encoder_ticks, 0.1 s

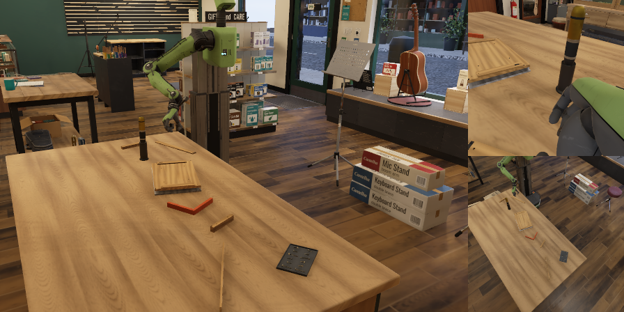R joints -32 56 107 -48 121, 386 -471 95, 45 16 -88, 35 -94 1, 25, tips 16 19 106, 17 74 107, 6 44 74, -10 40 66. Torso joints 775. Base. Camera 2424 -1295 750, -81 48 -34, 50 86 1
1689,2686,3260,1497,3423,25,16,19,106,17,74,107,6,44,74,-10,40,66,775,0,0,2048

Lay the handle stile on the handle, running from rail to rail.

1671,2722,3293,1470,3462,25,16,19,106,17,75,107,6,44,73,-10,40,66,747,0,0,2048
